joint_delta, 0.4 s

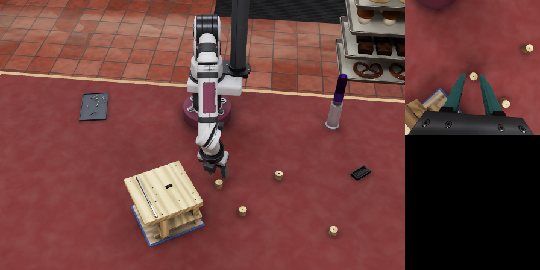R joints -8 40 103 -9 65 -2, 323 72 64, -33 7 -94, 25 97 -1, 34. Camera 1340 169 1224, -71 -10 -70, -13 99 -1

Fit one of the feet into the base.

R499537497526457507500
